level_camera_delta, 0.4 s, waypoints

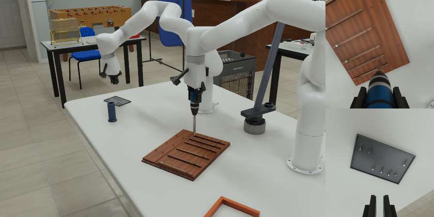R -299 555 1786, 16 97 16, -92 8 39, 10. L 122 462 1233, 0 100 1, -48 -1 88, 37. Camera 688, -1 39 92, 100 3 0

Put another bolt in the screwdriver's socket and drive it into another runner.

R487571543508507507500 L500499500500500500490
